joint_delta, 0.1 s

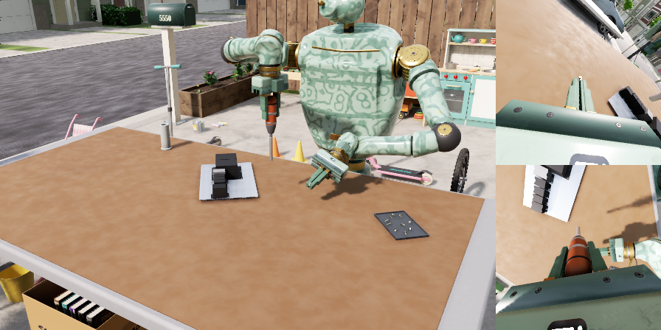R joints 110 18 -86 80 140 -122 33, 543 -68 278, 0 0 -100, -95 31 0, 35. L joints 57 36 -87 113 0 -76 -48, 546 78 73, 90 -23 -36, -9 -92 37, 2. Torso joints 267. Base. Camera 1736 634 662, -77 -51 -37, -54 84 -3

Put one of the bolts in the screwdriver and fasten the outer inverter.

R504434506428498497477465 L489413448413320465479499
